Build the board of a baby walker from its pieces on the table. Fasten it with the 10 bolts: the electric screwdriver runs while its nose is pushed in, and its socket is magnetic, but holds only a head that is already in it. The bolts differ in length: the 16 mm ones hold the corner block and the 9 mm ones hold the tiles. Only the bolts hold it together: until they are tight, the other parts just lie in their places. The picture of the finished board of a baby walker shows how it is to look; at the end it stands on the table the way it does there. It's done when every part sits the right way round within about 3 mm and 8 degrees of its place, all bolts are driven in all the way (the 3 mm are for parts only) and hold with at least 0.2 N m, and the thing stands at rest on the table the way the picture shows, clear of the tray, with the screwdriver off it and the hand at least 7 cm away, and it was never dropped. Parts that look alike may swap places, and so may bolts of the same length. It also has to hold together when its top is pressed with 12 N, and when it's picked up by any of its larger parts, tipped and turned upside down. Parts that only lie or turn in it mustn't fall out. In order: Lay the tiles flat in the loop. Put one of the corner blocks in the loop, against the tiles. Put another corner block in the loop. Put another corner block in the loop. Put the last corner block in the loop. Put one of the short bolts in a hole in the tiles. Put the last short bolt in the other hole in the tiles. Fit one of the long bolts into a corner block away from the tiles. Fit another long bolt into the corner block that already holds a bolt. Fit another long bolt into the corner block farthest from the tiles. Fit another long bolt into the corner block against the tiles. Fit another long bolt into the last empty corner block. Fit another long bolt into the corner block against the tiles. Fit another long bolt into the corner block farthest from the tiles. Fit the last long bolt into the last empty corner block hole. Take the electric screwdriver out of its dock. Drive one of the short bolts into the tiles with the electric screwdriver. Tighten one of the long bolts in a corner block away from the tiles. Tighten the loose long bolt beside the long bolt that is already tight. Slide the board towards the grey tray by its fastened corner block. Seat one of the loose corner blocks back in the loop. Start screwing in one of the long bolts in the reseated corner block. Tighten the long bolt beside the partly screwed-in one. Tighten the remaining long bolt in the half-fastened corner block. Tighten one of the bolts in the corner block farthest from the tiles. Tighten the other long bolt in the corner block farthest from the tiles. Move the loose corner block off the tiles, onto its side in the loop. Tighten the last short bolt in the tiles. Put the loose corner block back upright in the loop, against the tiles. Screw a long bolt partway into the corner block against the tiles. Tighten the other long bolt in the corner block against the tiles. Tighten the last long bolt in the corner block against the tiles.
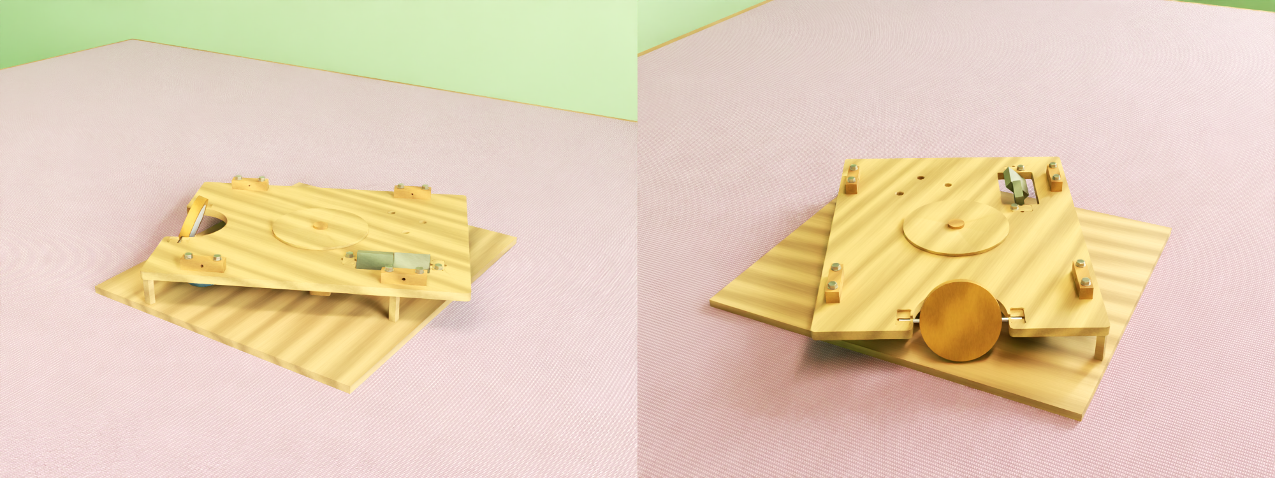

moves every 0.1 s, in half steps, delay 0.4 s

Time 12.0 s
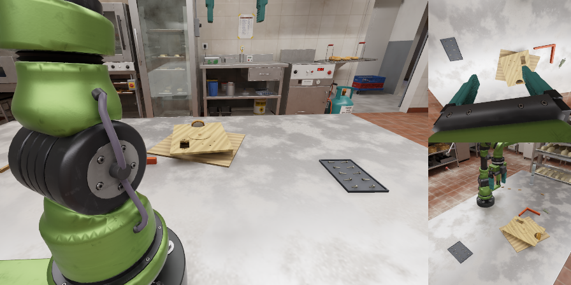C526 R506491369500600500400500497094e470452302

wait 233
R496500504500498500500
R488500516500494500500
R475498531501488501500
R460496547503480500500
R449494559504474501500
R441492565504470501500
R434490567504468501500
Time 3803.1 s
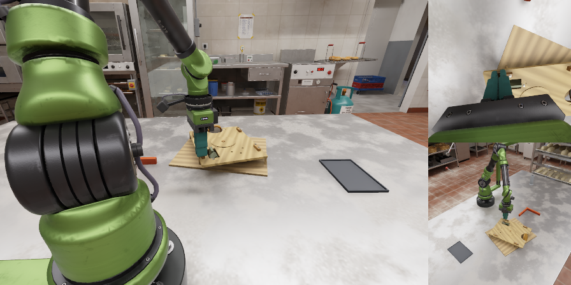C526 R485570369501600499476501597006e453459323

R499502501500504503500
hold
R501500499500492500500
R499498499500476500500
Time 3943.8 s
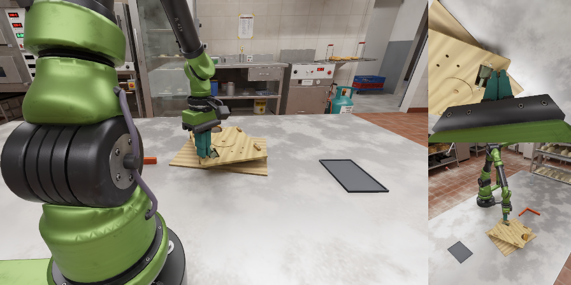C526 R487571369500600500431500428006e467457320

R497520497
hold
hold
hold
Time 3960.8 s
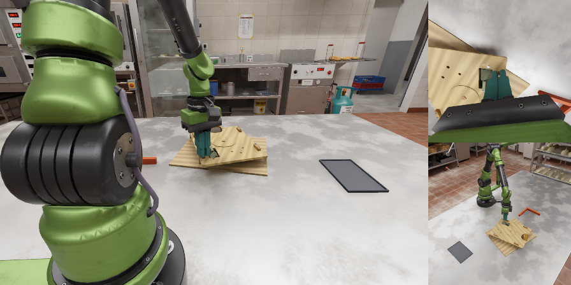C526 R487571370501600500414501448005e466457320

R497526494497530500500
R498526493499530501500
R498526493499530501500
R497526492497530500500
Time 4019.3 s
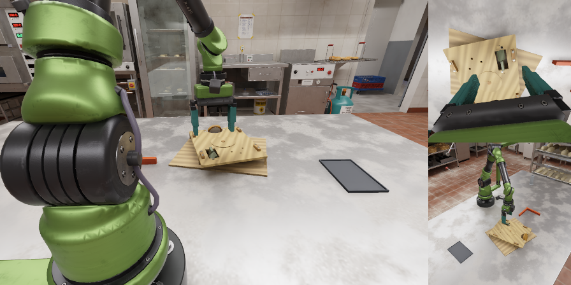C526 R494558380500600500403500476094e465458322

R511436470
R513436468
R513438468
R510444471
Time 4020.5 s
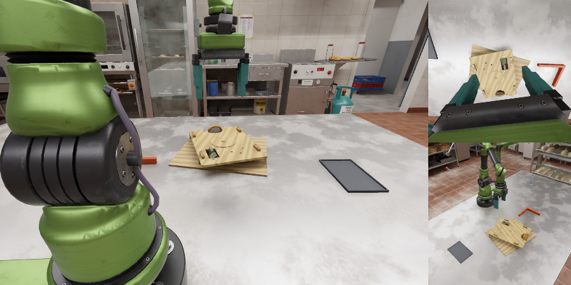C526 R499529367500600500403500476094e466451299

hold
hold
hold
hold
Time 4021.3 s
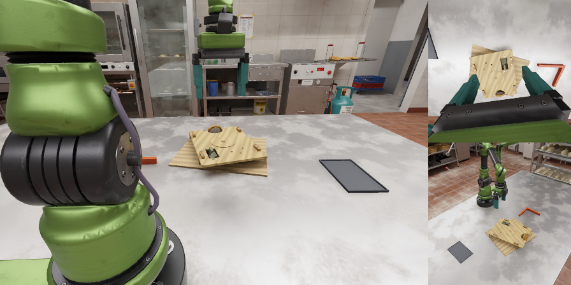C526 R499529367500600500403500476094e466451299

done
